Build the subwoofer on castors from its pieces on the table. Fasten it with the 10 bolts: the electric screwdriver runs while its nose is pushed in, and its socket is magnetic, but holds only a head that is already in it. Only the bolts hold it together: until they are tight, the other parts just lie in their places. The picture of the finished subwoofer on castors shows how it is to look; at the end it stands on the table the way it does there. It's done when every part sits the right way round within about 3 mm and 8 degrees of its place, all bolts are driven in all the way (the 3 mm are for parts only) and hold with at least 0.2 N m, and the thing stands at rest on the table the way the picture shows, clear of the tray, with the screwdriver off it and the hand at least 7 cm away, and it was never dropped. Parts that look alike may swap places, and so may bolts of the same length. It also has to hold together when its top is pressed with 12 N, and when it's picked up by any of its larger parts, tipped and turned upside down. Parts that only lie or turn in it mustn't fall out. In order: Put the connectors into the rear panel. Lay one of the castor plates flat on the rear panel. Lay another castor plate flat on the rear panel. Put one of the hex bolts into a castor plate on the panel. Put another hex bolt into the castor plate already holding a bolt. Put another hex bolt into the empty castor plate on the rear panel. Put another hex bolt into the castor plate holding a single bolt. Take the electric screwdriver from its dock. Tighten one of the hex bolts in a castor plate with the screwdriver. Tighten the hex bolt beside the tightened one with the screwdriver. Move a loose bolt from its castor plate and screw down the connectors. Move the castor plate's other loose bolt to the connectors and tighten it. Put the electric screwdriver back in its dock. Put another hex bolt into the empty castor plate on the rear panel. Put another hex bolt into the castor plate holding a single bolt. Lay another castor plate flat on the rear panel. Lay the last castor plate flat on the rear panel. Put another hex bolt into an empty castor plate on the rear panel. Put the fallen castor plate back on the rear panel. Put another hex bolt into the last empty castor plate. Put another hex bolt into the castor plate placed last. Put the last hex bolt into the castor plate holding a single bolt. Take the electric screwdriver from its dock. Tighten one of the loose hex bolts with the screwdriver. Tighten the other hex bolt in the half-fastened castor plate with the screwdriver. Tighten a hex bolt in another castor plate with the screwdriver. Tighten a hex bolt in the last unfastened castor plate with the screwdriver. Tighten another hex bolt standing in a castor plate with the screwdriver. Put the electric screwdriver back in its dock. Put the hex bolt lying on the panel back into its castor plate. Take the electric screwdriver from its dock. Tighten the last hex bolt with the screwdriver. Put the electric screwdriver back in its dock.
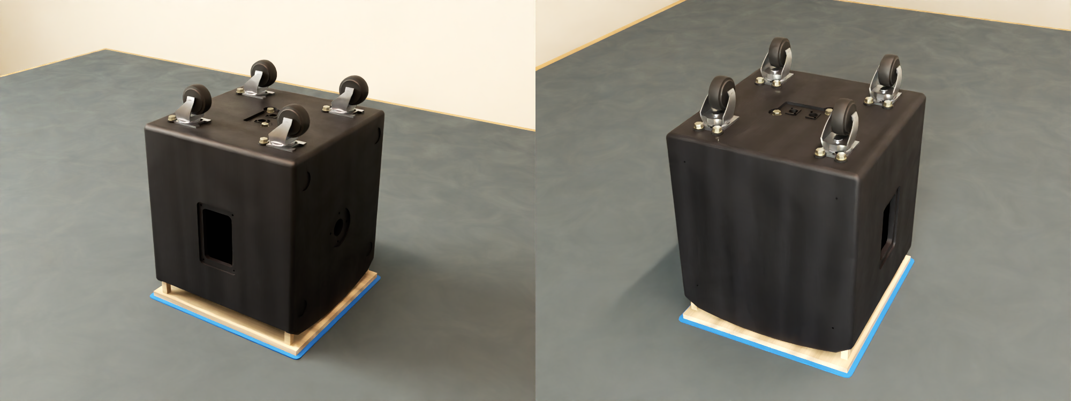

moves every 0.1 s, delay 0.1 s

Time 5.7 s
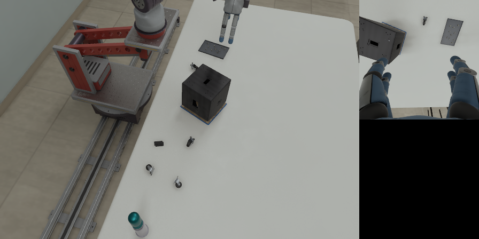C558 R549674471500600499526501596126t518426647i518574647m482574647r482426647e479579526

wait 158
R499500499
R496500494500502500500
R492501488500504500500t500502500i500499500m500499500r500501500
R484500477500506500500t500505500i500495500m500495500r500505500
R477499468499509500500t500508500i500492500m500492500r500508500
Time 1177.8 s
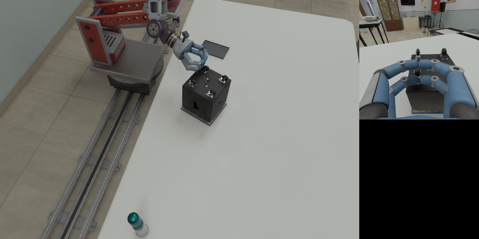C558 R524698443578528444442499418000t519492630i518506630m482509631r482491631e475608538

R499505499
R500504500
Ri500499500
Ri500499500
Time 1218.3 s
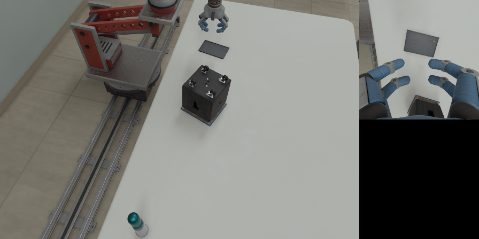C558 R538710514507599513597496476042t519466635i518524631m482525631r482475631e494584564

R503544528503521499500t500508498i500489500m500489500r500512500
R503545526504521499500t500507500i500495500m500495500r500506500
R504543524504521500500t500505500i500496500m500495500r500505500
R505540521503519500500t500506500
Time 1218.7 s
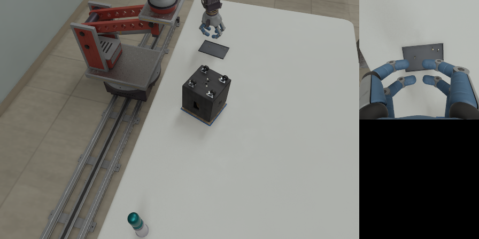C558 R540728526512598516585498447022t519475631i518513631m482514631r482486631e500587559

R504537518502515499500t500508500
R502531512502510499500
R501525506501506500500t500507500
R501516502t500506500
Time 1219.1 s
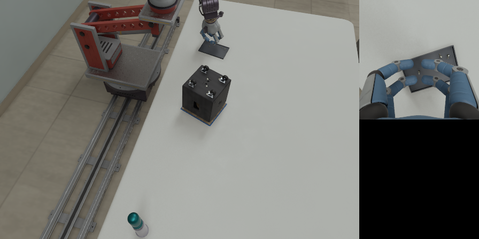C558 R542742533515597516573500432013t519483631i518512631m482512631r482488631e508593551

R501510501t500502498i500496498m500496498r500504498
Rt500504497i500492496m500492496r500508496
R500502500t500501500i500501500m500501500r500500499
Ri500503501m500503501r500497501
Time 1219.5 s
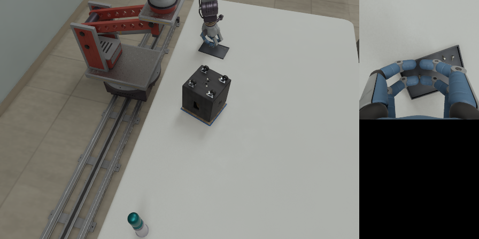C558 R542746533515597516572500431003t519488629i518507628m482507629r482492629e511596548

Rm500504502r500496502
Ri500502501
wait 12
R500501500
R500503499
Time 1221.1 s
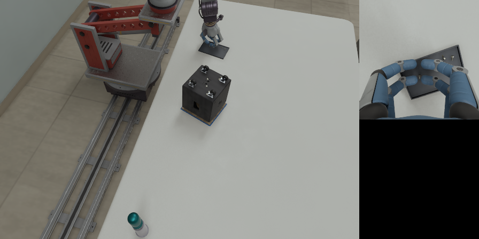C558 R542746533516597516572500431007t519488631i518512630m482511630r482489630e511596548

R500506499500501500500
R500506499
R500506500
R500505500
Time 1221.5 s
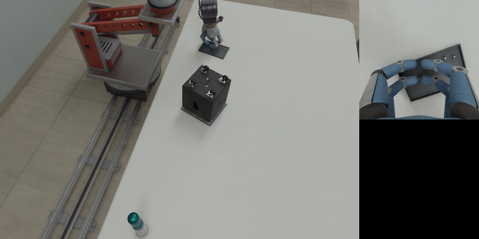C558 R542748533516597516572500430007t519488631i518512630m482511630r482489630e512597547

R500504500
R500502500
hold
hold
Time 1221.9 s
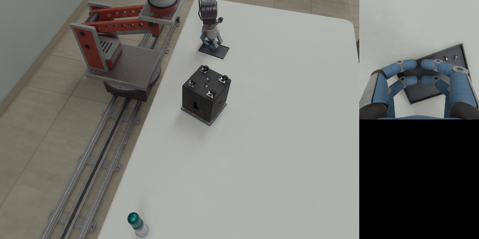C558 R542750533516597516572500430007t519488631i518512630m482511630r482489630e513599546

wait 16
R500501500499501500500
R500501500499502501500
hold
hold
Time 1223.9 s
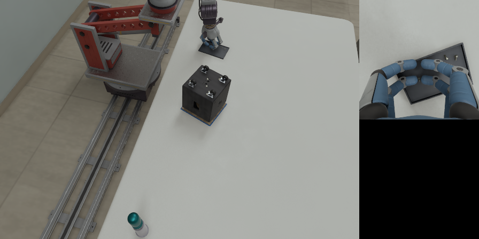C558 R542750533515598515571500429007t519488631i518512630m482511630r482489630e514599546

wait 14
Rt500502499i500499500m500498500r500502500
Rt500506499i500495500m500495500r500505500
Rt500505500
Rt500504500i500495500m500495500r500505500
Rt500499500i500499500m500499499r500501499
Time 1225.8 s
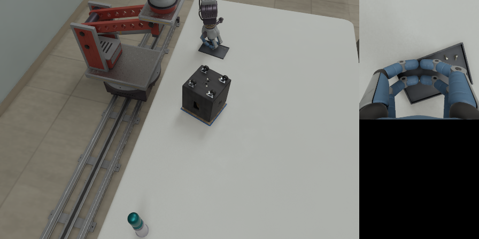C558 R542750533515598515570500429000t519493630i518508630m482509631r482491631e514598546

Rt500499499i500499499m500498498r500502498
hold
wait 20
R500498500t500502499i500497498m500495498r500505498
R500495500
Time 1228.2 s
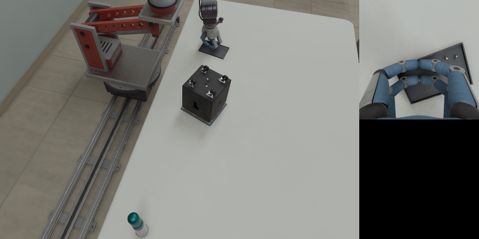C558 R542750533515598515570500429000t519492630i518507630m482509630r482491630e514598546

R500488499500501499500
R500482498500501498500
R499475493500504496500m500495497r500505497
R499471488501507494500
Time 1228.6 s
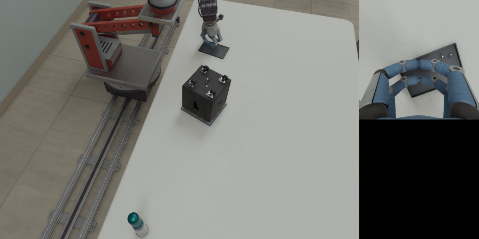C558 R542744532517597514569498428000t519493630i518506629m482509631r482491631e511595549

R497468482501510491500
R496467476501512488500
R495465473501514487500
R495464472501515487500
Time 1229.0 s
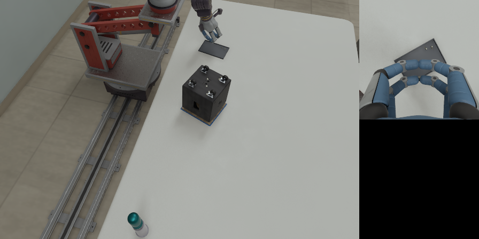C558 R541730524533594512557491418000t519493630i518506629m482509631r482491630e499589554

R494466473501515487500
R494469473500514486500
R494473472500514486500
R493475468501514486500
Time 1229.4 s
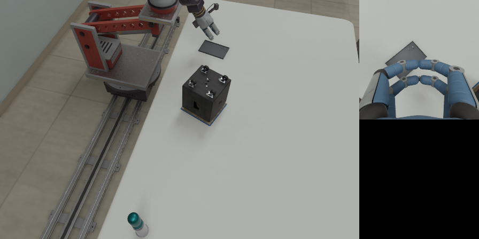C558 R539716512552585504536483408000t519493630i518506629m482509631r482492630e488584558

R492480464501515487500
R491485461501515487500
R491489461501514487500
R491490459500514486500
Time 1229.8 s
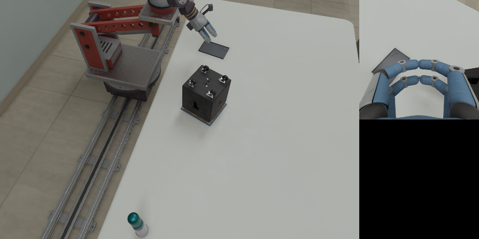C558 R537708497567574493512480403000t519493630i518506629m482509631r482492630e482585556

R491490460500515486500
R490490460501515487500
R490489461501515487500
R490488460500515486500
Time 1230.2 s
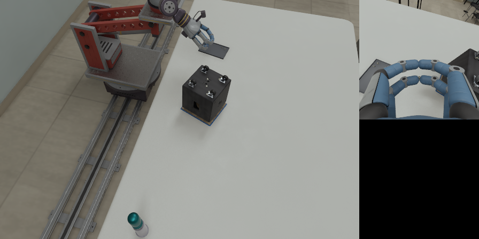C558 R533703480577560479488482402000t519493630i518506629m482509631r482492630e478588548

R489489460500515486500
R488490460500515487500
R488493461501515487500
R487496461501515486500
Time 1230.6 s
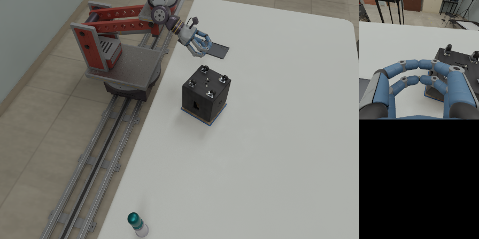C558 R529698462581545463464487407000t519493630i518506629m482509631r482492630e475592541

R488498463500514487500
R489499466500513488500
R492499473500510491500
R495500481500507494500
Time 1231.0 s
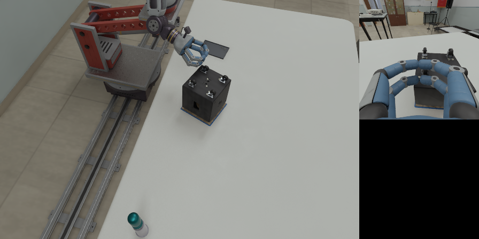C558 R524697447580531448446497416000t519493630i518506629m482509631r482492630e473598532

R498500490500504496500
hold
hold
hold
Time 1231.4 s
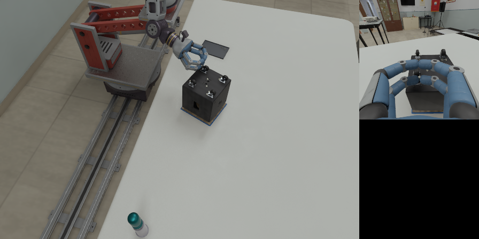C558 R523697443578528444442500418000t519493630i518506629m482509631r482492630e473600529

R500500500
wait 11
R500503500i500499499m500496498r500504498
R499506499t500501500
R499508499i500499500m500497498r500503499
R499507499t499500500i500499500
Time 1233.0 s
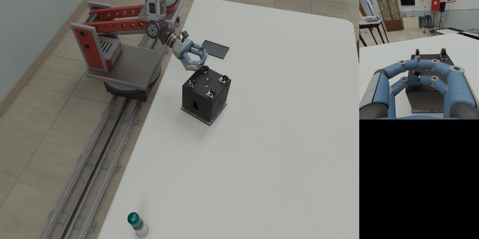C558 R523698443578528444442500418000t519493630i518506629m482509631r482492630e473601528

R500506500
R500504500i500499500m500497499
hold
Rt501500500
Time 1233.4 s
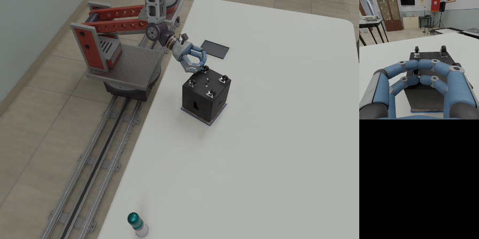C558 R523701443578528444442500418000t518493630i518507630m482509631r482491631e473602526

Rr500502499
hold
hold
hold
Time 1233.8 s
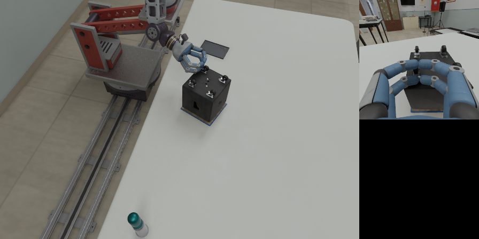C558 R523701443578528444442500418000t519492630i518507630m482508631r482491631e473602526

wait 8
R500501500
R500502500
R500502500
R500502500
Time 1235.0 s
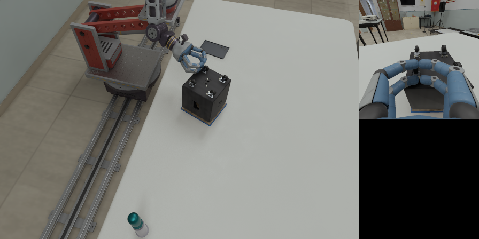C558 R523701443578528444442500418000t519492630i518507630m482508631r482491631e473603526

hold
R501502499
hold
hold
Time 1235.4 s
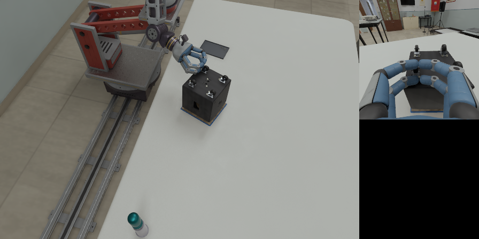C558 R523702443578528444442500418000t519492630i518506630m482508631r482491631e473603526

Rt500501500r500503499
hold
hold
hold
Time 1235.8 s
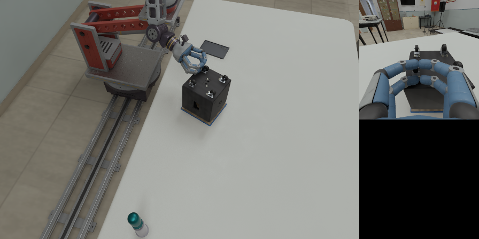C558 R523702443578528444442500418000t519493630i518506630m482508631r482492631e473603525

hold
hold
hold
hold
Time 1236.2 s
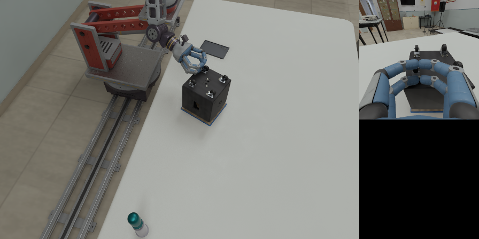C558 R523702443578528444442500418000t519493630i518506630m482508631r482492631e473603525

hold
hold
hold
R500501500
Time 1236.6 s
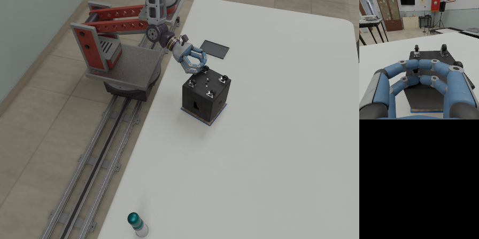C558 R523702443578528444442500418000t519493630i518506630m482508631r482492631e473603525

hold
hold
hold
hold
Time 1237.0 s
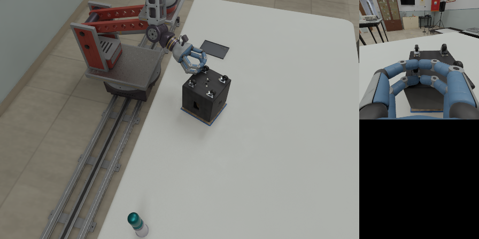C558 R523702443578528444442500418000t519493630i518506630m482508631r482492631e473603525

hold
hold
hold
hold
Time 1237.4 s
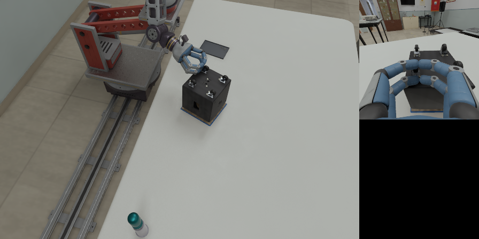C558 R523702443578528444442500418000t519493630i518506630m482508631r482492631e473603525

hold
hold
hold
hold
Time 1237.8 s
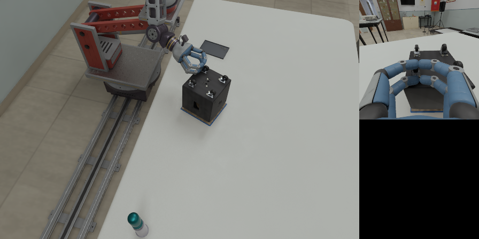C558 R523702443578528444442500418000t519493630i518506630m482508631r482492631e473603525

hold
hold
hold
hold
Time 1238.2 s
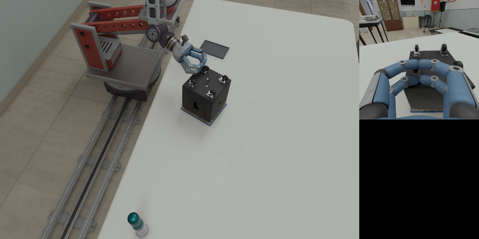C558 R523702443578528444442500418000t519493630i518506630m482508631r482492631e473603525

hold
hold
hold
hold
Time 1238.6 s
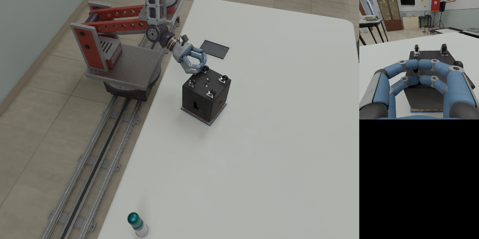C558 R523702443578528444442500418000t519493630i518506630m482508631r482492631e473603525

hold
hold
Rt500501500m500498499r500502499
hold
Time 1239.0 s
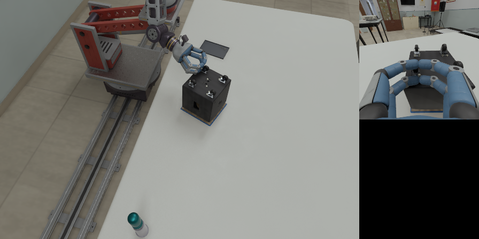C558 R523702443578528444442500418000t519493630i518506630m482507630r482493630e473603525

hold
Ri500499499m500498499
hold
hold
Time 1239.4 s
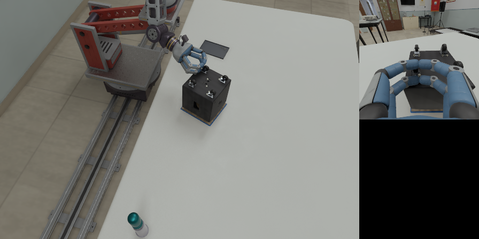C558 R523702443578528444442500418000t519494630i518506630m482507630r482493630e473603525

Ri500499500
hold
hold
hold
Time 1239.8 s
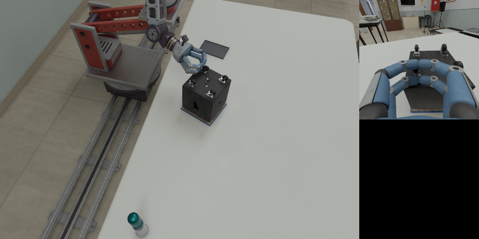C558 R523702443578528444442500418000t519494630i518506630m482507630r482493630e473603525

hold
hold
hold
hold
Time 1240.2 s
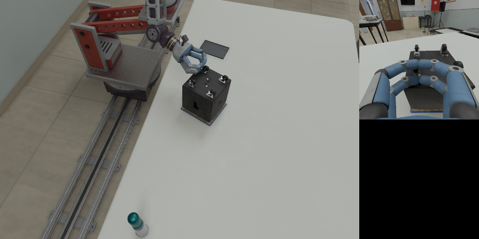C558 R523702443578528444442500418000t519494630i518505630m482507630r482493630e473603525

hold
hold
hold
hold
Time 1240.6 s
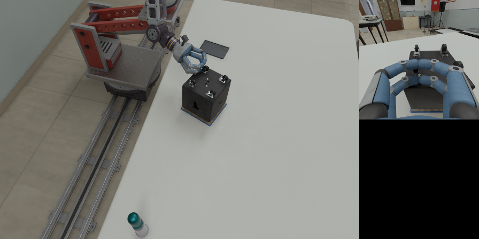C558 R523702443578528444442500418000t519494630i518505630m482507630r482493630e473603525

hold
hold
hold
hold
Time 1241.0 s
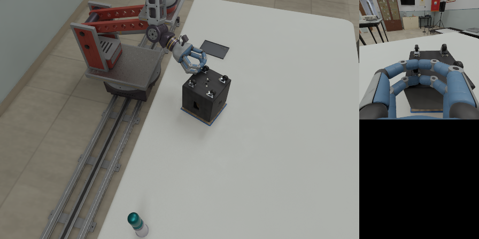C558 R523702443578528444442500418000t519494630i518505630m482507630r482493630e473603525

hold
hold
hold
hold
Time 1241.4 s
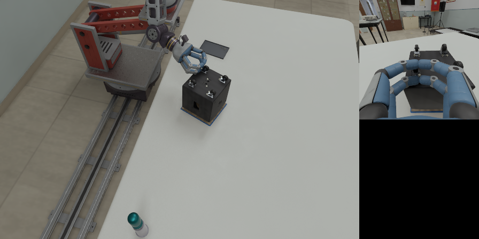C558 R523702443578528444442500418000t519494630i518505630m482507630r482493630e473603525

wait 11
R500498500t500502499i500498499m500496498r500504498
R500494500i500497499
R500490502500500501500
R501488507500499502500
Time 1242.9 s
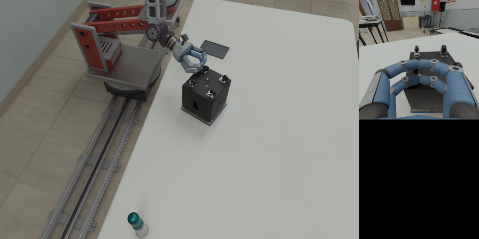C558 R523701443578528444442500418000t519495630i518505630m482507630r482494630e473603526

R503488515500496504500i500498499
R505490525501494506500
R508494535502492509500
R510500542503490511500
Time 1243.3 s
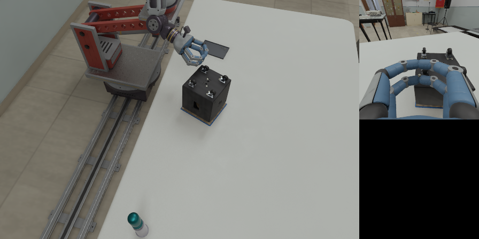C558 R525696451579533449447497415000t519495630i518505630m482507630r482494630e473597533

R512505546503488512500
R512509548503488513500
R512511546502488513500
R511511543502488512500
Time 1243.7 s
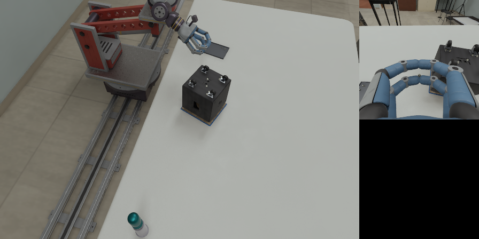C558 R529699470579549463462491408000t519495630i518505630m482507630r482494630e475590544

R511512542503489512500
R511514545503489512500
R511516548503488512500
R510519549503488513500m500496498
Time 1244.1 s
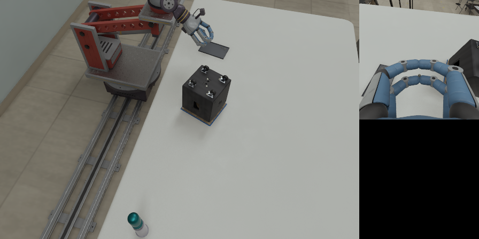C558 R533705489574563477479489403000t519495630i518505630m482507630r482494630e478586552

R510523547503488513500
R510529542503488513500
R510534536503488513500
R509538531503488512500
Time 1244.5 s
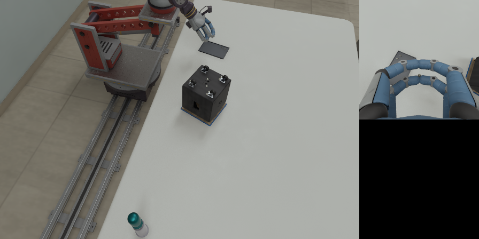C558 R537716508564577491498490400000t519495630i518505630m482506630r482494630e483584557

R508540528503489512500
R509541529503489512500
R508539528502489512500
R506537525502490511500
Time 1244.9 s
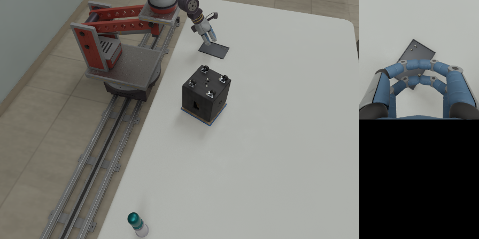C558 R540733521550587504516495401000t519495630i518505630m482506630r482494630e493589549

R503532518502493508500
R502525511501495505500
R501518505
R500512501500499501500
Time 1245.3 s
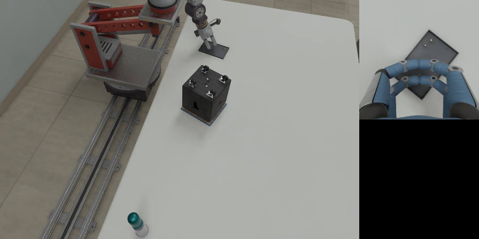C558 R541746528540591509526499403000t519495630i518505630m482506630r482494630e503596543

R499508499
R500505499
R501503499
hold
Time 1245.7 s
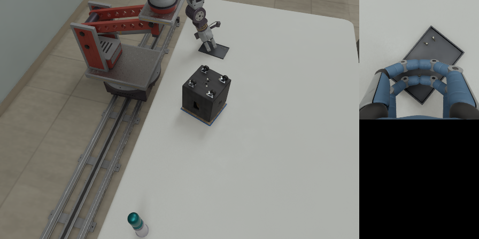C558 R541749528539591510526499403000t519495630i518505630m482506630r482494630e506599539

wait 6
Rt500500499i500500499m500498498r500502498
Rt500496500i500504500m500502499r500498499
Rt500493501i500507501m500506500r500494500
Ri500508501m500507501r500493501
Rm500505501
